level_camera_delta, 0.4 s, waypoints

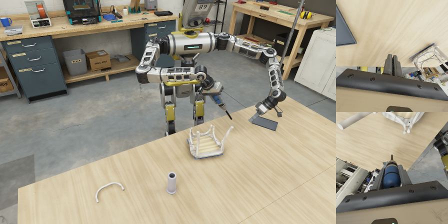R 289 657 977, 58 81 5, -67 44 60, 35. L 516 823 1026, -54 84 -3, -57 -40 -72, 3. Base. Camera 907, 1 60 80, 100 -2 0

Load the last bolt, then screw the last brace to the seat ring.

R500499500500500500490 L456489489533454517503
